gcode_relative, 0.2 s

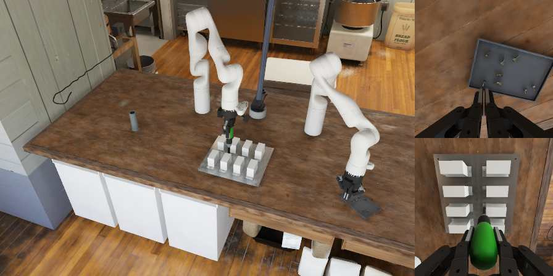R 457 -28 194, -1 -1 -100, 100 -2 -1, 34. L 528 535 45, 0 0 -100, 44 90 0, 2. Camera 1689 368 1190, -72 -30 -62, -36 93 -3

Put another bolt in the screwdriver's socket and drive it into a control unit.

T1 G91 G1 X0.0 Y0.0 Z0.0 A0.0 B0.0 C0.0 S24.5
T2 G91 G1 X0.0 Y0.0 Z0.0 A0.0 B0.0 C0.0 S6.0
